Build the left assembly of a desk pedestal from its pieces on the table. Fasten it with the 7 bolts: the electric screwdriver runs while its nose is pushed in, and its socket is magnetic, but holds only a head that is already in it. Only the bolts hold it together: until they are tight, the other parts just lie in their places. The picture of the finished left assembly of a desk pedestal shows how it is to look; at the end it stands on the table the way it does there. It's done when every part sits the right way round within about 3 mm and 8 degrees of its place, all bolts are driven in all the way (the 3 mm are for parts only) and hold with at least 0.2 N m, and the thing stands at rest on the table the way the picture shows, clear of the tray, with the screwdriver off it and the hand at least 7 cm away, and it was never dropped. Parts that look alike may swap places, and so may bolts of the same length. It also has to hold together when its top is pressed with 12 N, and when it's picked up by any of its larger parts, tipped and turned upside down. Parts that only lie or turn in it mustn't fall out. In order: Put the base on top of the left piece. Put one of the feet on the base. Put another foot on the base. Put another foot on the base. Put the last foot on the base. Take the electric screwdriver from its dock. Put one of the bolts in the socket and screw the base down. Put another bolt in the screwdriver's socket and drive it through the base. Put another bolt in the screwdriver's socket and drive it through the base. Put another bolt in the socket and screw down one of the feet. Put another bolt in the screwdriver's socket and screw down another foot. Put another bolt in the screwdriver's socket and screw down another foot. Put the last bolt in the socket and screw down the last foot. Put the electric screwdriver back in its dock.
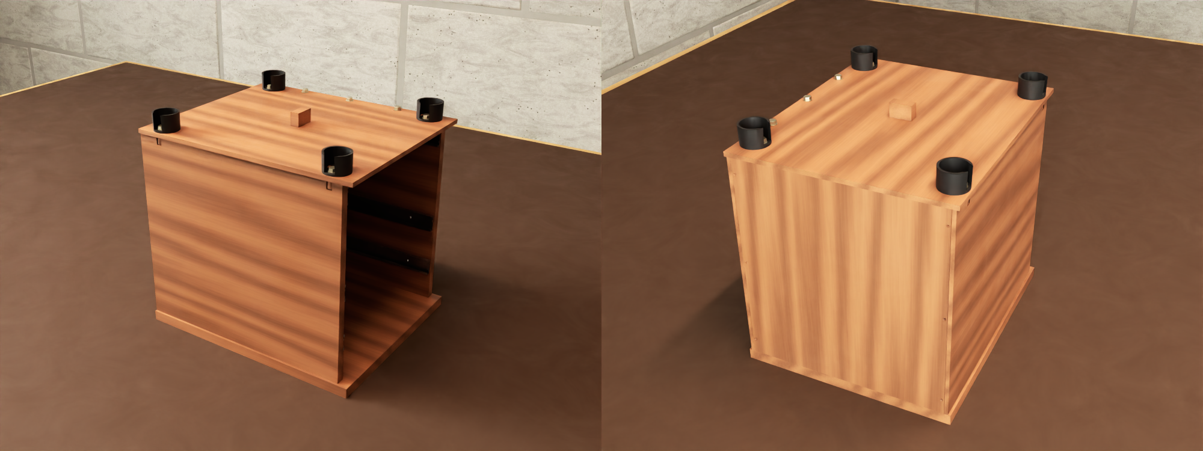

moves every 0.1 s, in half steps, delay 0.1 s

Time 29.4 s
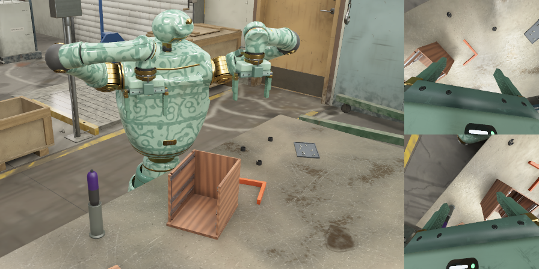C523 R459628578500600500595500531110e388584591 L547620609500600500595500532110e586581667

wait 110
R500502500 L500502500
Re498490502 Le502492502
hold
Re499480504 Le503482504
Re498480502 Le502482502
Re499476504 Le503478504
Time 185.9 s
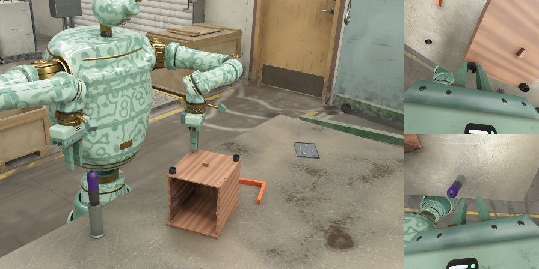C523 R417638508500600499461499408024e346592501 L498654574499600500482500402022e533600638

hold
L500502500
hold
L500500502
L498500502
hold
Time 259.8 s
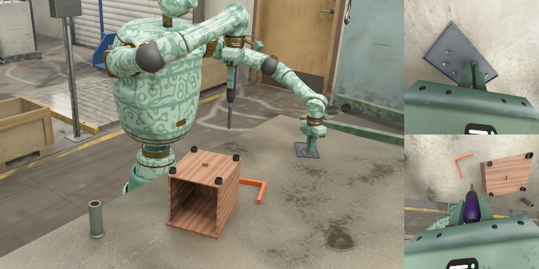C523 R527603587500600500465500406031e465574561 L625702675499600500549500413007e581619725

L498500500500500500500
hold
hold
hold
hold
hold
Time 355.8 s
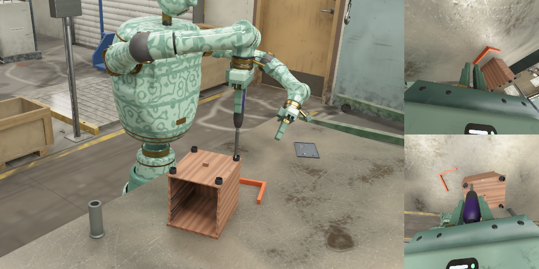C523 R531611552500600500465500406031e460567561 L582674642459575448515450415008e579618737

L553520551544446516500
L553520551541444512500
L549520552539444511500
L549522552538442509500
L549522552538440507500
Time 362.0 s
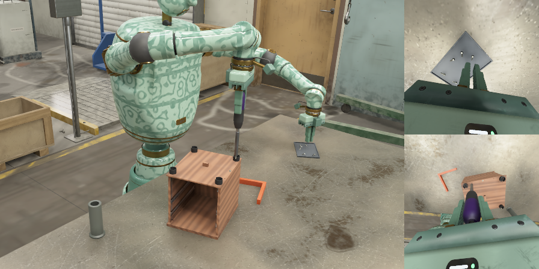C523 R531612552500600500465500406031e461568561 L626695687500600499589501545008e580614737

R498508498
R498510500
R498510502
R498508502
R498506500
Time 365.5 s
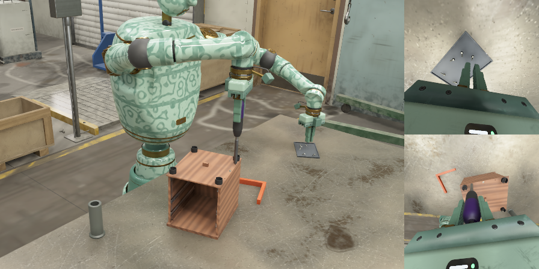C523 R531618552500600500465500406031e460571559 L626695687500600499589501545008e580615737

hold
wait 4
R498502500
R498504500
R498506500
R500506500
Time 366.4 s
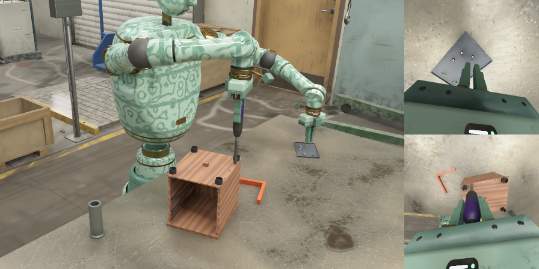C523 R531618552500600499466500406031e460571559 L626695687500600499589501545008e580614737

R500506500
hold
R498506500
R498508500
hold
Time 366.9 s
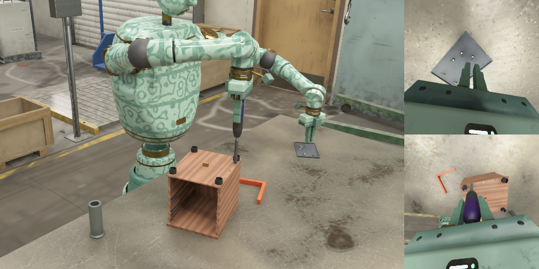C523 R531618552500600499465499406031e459571559 L626695687500600499589501545008e580615737

R500506500
hold
R500506500
hold
R500508500
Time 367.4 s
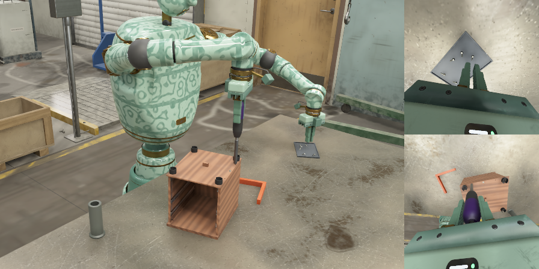C523 R531619552500600499465499406031e460572559 L626695687500600499589501545008e580615737

hold
hold
hold
hold
hold
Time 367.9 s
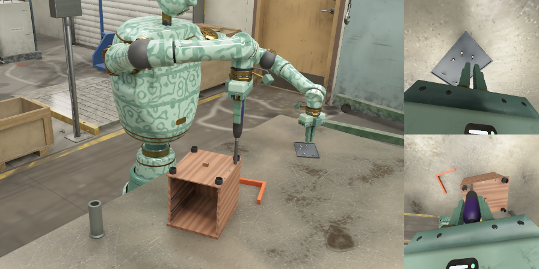C523 R531619552500600499466499406031e460572559 L626695687500600499589501545008e580615737

hold
R498508500
hold
hold
R500506500
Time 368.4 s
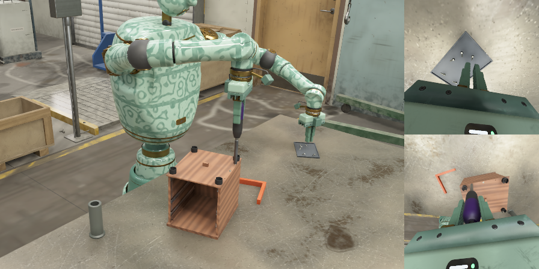C523 R531619552500600499465499406031e459572559 L626695687500600499589501545008e580615737

hold
hold
R500508500
hold
hold
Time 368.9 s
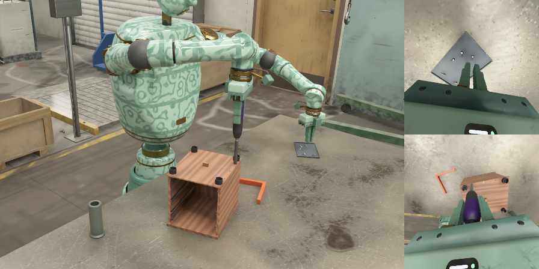C523 R531619552500600499465499406031e460572559 L626695687500600499589501545008e580615737

hold
hold
hold
hold
hold
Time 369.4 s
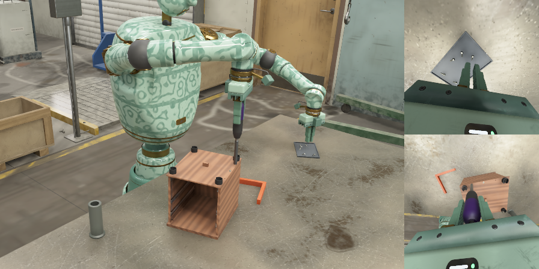C523 R531619552500600499465499406031e460572559 L626695687500600499589501545008e580615737

R498508500
hold
hold
R500506500
hold
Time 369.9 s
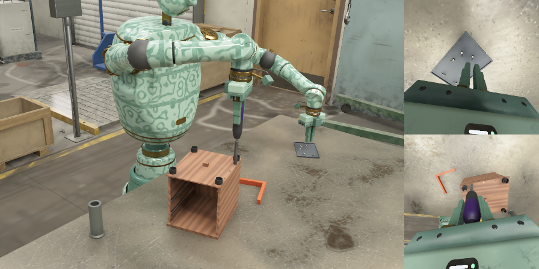C523 R531620552500600499465499406031e459572559 L626695687500600499589501545008e580615737

R500508500
hold
hold
hold
hold
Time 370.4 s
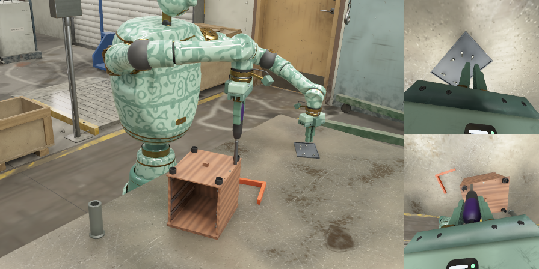C523 R531620552500600499465499406031e459572559 L626695687500600499589501545008e580615737

hold
hold
hold
R500508500
hold
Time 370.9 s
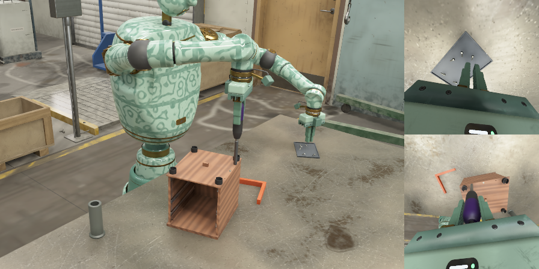C523 R531620552500600499466499406031e459572559 L626695687500600499589501545008e580615737

hold
hold
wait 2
Re499482504
Le500500500
Re500494502
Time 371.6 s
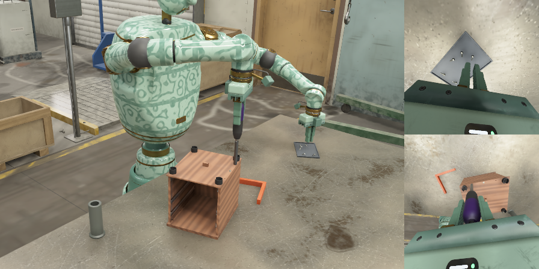C523 R531620552500600499466500406031e459571559 L626695686500600499589501545008e579614736

hold
hold
hold
hold
hold
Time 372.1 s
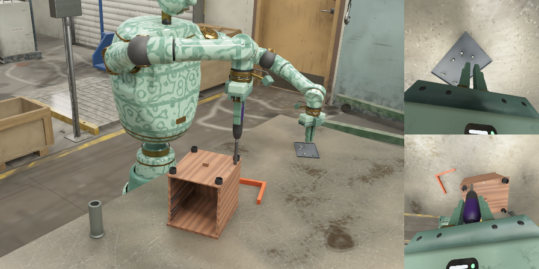C523 R531620552500600499466499406031e459569560 L626695687500600499589501545008e579614736

hold
hold
hold
hold
hold
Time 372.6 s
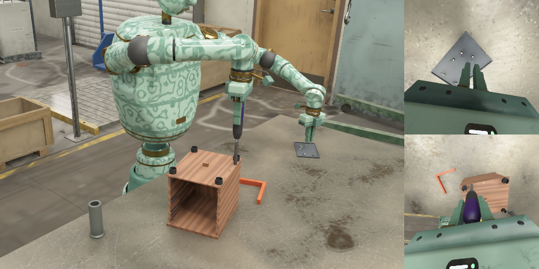C523 R531620552500600499466499406031e460569560 L626695687500600499589501545008e579614736

hold
hold
hold
hold
hold
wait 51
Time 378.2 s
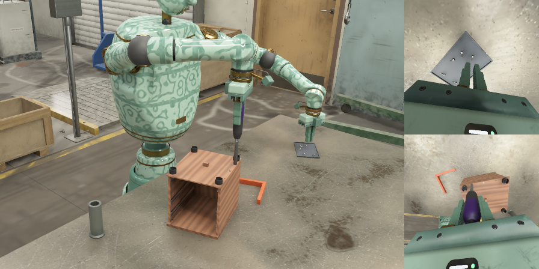C523 R531620552500600499466499406031e460569560 L626695687500600499589501545008e579614736

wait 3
L500500500
R498504500 L500504500
R498502500 L498510502500502500500
R498498500 L496518503500504500500
R498496500 L496524503500504500500
R500494500 L496524503
R500494500 L496520503500502500500
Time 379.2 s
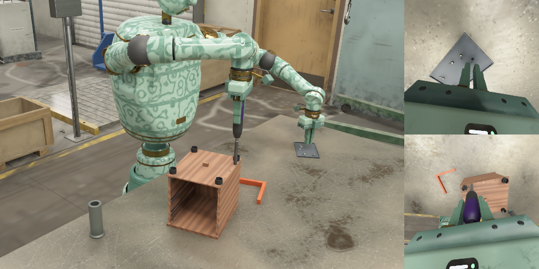C523 R531619552500600499466499406031e459569560 L625699687500600499590501543008e579616736

R498492500 L498512500
R498488502 L498506500
R498484502
R499482504 L498500502500500500492
R498478513
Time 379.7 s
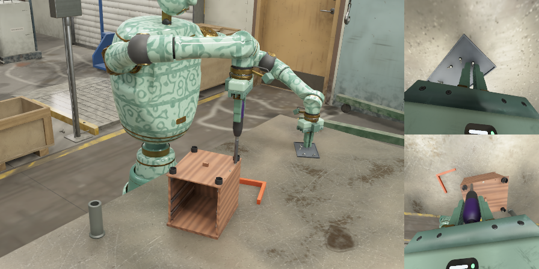C523 R531617552500600500465500406031e459568560 L625702687500600499590501543008e579617735

R497472525
R495466550
R496464572
R493464591
R492466604
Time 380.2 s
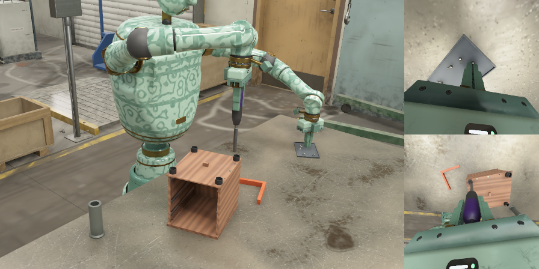C523 R531611562500600499465499406031e459564561 L625702687500600499591501543002e579617735

R492470597
R492472587
R494478562
R495484540
R496492519
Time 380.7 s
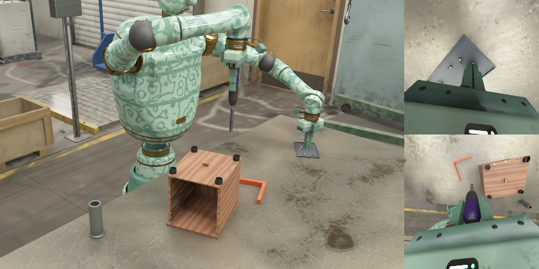C523 R529603585500600499465499406031e460559565 L625702687500600499590501543002e579617735

hold
hold
R500498500
hold
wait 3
L500498500500500500508
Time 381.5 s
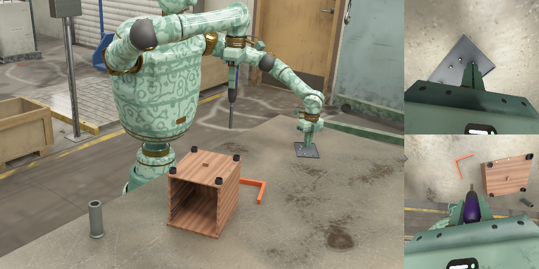C523 R529603587500600499466500406031e461559565 L625702687500600499590501543002e579617735

L500494500
L498486498500502500500
L495474495498506500508
L492468491496512501500
L482466481491524504500
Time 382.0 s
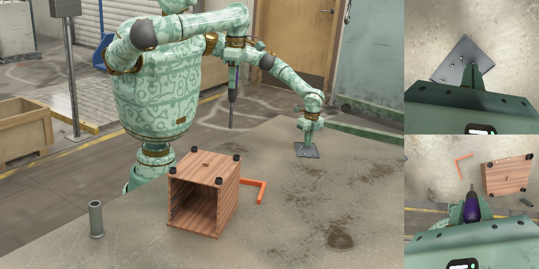C523 R529603587500600499466500406031e461559565 L625699687499600499591501541003e579616736

L470466469487540509500
L459470459483552509500
L454474452479560508500
L450478453475564507500
L450480455473564505500
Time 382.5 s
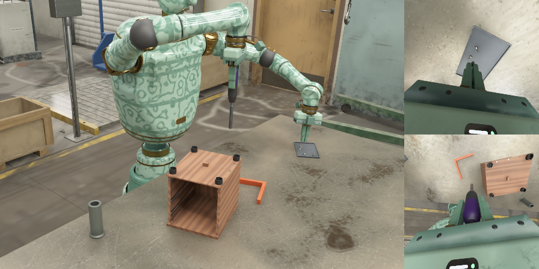C523 R529603587500600500466500406031e461559565 L617691678491599488600509503003e579613739

L448478453472564503500
L447476449470564502500
L449476449469562498500
L451476448467562496500
L452474450464562495500
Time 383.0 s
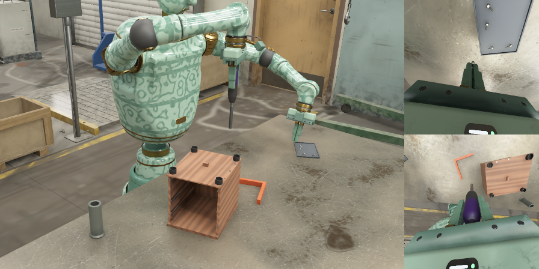C523 R529603587500600499466500406031e461559565 L603686665478593472583503445003e579614740

L452474450464560493500
L451474448462558491500
L451474448459556490500
L452476450459554488500
L452472450456554484500
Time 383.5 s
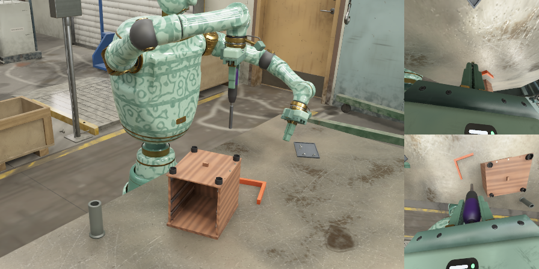C523 R529603587500600499466500406031e461559565 L591679651465583457542473413003e578616738

L452472452456552482500
L450472453453550481500
L450474453453546481500
L450474451451546479500
L450474453451544477500
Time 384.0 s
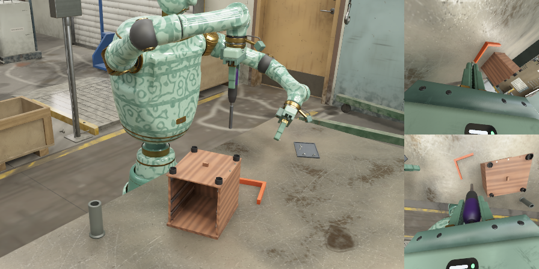C523 R529603587500600499466500406031e461559565 L578672638455570445494435424003e577620735

L450474455448542475500
L450474453446540474500
L454474452446536474500
L452474454446532472500
L452474454445532470500
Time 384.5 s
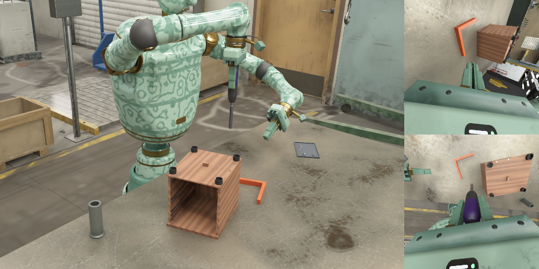C523 R529603587500600499466500406031e461559565 L565665625446553434455416470003e575627731

L454472454443530470500
L456470453443526470500
L452472452443522466500
L452472452443520466500
L452472454441518467500
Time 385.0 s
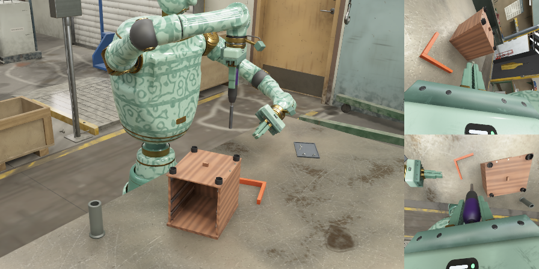C523 R529603587500600499466500406031e461559565 L553658612440533427431432526003e571636724

L453472456440516465500
L453474456440512465500
L452476454445510468500
L454480454454506472500
L459484455465504478500
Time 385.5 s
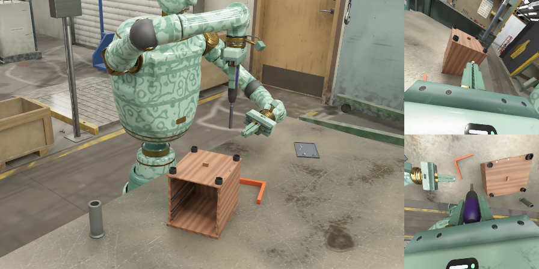C523 R529603587500600499466500406031e461559565 L541651600437512423423479560003e562646714

L464492460479502488500
L470498469489502494500
L480500479
L489500488
L495498495
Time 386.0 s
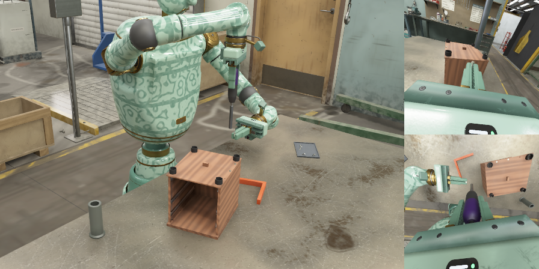C523 R529603587500600499466500406031e461559565 L532649590436505423423500564003e557650705

hold
hold
L498500500
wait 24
R500498502
R501500504
R503502506
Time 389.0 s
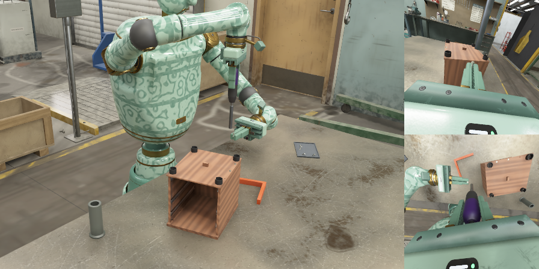C523 R529603587500600499466500406031e461559565 L531649589436505423423499564003e557650704

R508506509
R511510512
R511512514
R508512511
R505512507
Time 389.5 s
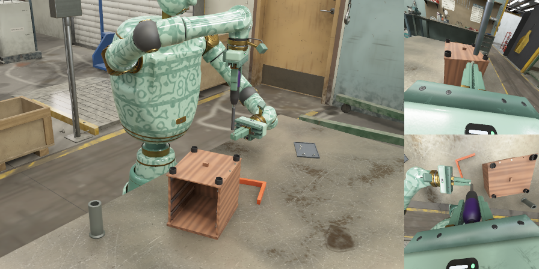C523 R531605589500600499466500406031e463560566 L531649589436505423423499564003e557650704

R503510506
R501508504
R500508502
R500508500
R498510500
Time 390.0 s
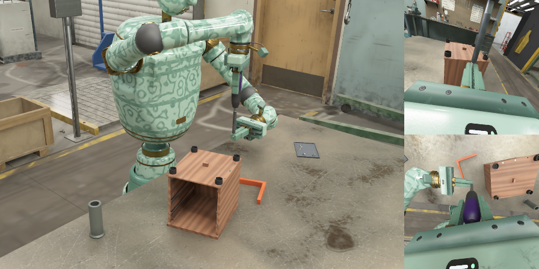C523 R532609590500600499466500406031e465562566 L531650590436505423423499564003e557650704

R498510500
R498508500 L498494502498500500508
R498506500
hold
hold
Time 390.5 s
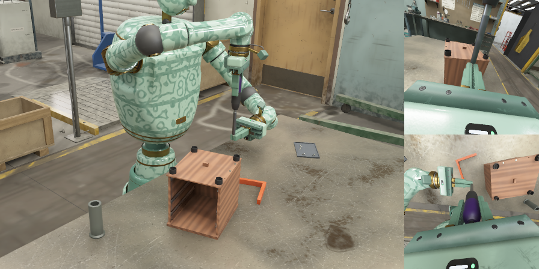C523 R532610590500600500465500406031e465563565 L531650590436506423423500564003e557650704

hold
hold
hold
R498498500
R498496500
L500496500
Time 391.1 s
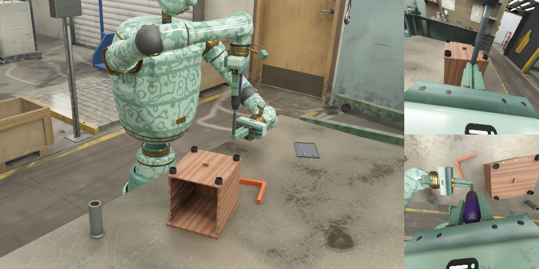C523 R532610590500600500465500406031e465562565 L531650590436505423423500564002e557650704

L500498500500500500500
hold
hold
R498498502
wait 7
L498498500500500500514
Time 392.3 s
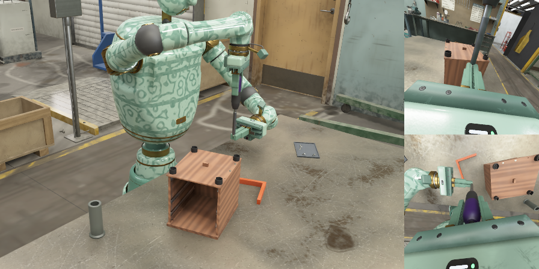C523 R532610590500600499466499406031e464562565 L531649590436505423423500564002e557650704

L498498500500500500507
hold
R500498500
hold
hold
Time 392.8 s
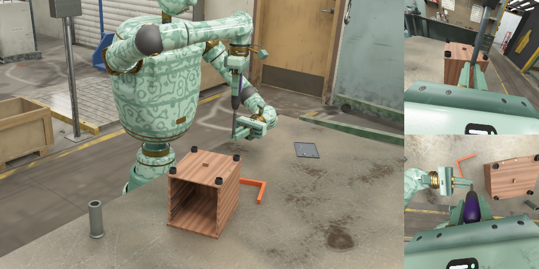C523 R532610590500600499466500406031e465562565 L531649589436505423423500564011e557649704

L500500502
R498492502 L503498506
R498488500 L506498511
R497482493 L514500520505498503500
R495478483 L521502526509498506500
R493480465 L527506533521498512500
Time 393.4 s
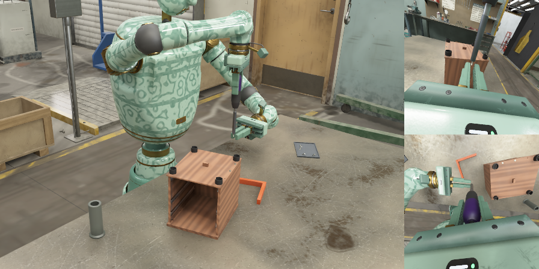C523 R532608589500600500466500406031e464561565 L533649592437506423423498563008e558649706

R491486445 L532512539532496520500
R487496423 L539518541546494528500
R483504412 L541520543553492532500
R481508404 L543520543555488534500
R481508402 L541522543557486534500
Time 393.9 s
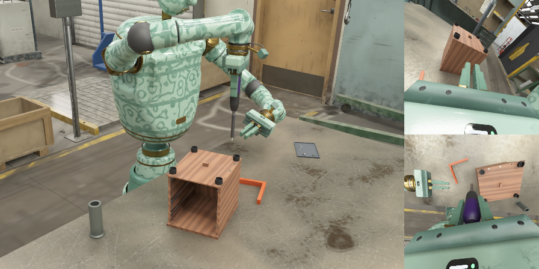C523 R529606573500600500466500406031e458561563 L542653602438518424424462553008e565644715

R481504400 L541522545557482534500
R483502401 L541522545555480532500
R483504403 L539522545555478532500
R482508408 L539522545555476532500
R484510416 L541522545555472530500
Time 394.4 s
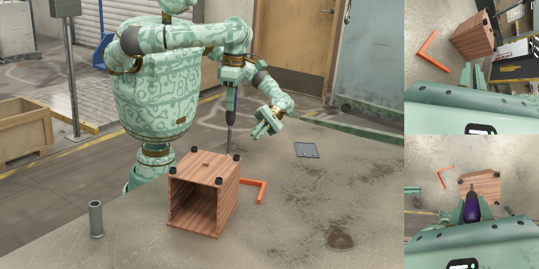C523 R525608547500600500466500406031e454563560 L553659613441538428437423511008e572634724

R488506429 L541524545554472528500
R492502451 L544522547552468529500
R496502468 L544522549552466529500
R497500486 L542522549550464527500
L539522545550462525500
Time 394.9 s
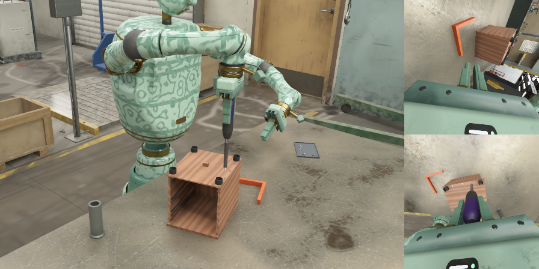C523 R522611530500600500466500406031e456566560 L565666625447556436465417456008e576626731

L542520547549460523500
L542518547547458521500
L542518547547456519500
L542520547547454519500
L542522547544452518500
